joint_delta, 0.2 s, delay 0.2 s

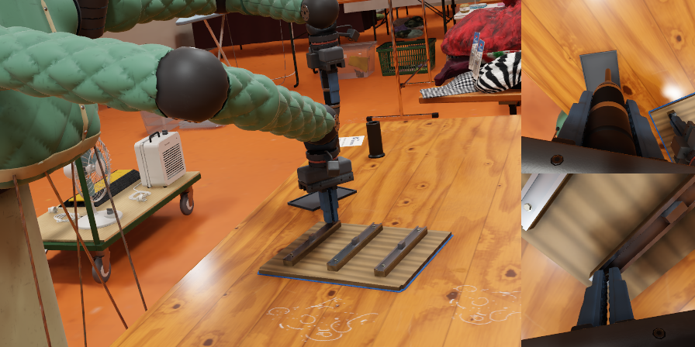R joints 80 4 -111 91 -101 68 135, 638 222 40, 0 0 -100, -69 -72 0, 5. L joints 66 81 -74 123 82 -85 81, 589 473 250, 0 0 -100, 64 -77 0, 35. Torso joints 758. Camera 1191 -1274 635, -41 87 -29, 91 38 -15

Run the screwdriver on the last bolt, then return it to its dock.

R496500497496497496498495 L501500501501500501500490
